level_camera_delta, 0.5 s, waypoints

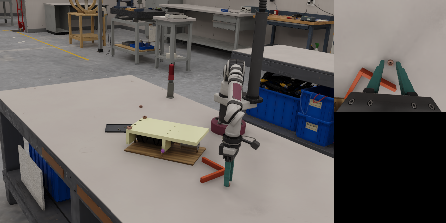R 244 679 1255, 0 100 0, -40 0 -92, 34. Camera 699, 1 32 95, 100 -4 0

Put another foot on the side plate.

R501506500500500500500
